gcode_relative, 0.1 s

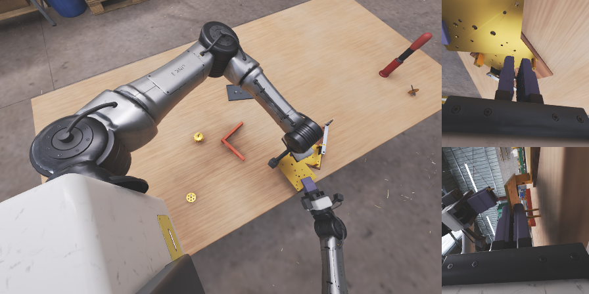R 533 10 40, 17 98 0, 0 0 -100, 3. L 529 125 107, 27 -1 -96, 5 100 0, 8. Base. Head 62 68. Camera 186 50 701, 17 33 -93, 88 -47 0

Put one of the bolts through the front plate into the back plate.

T1 G91 G1 X0.0 Y0.0 Z0.0 A0.0 B0.0 C0.0 S0.3
T2 G91 G1 X0.4 Y-0.6 Z-2.3 A0.0 B0.0 C0.0 S0.0
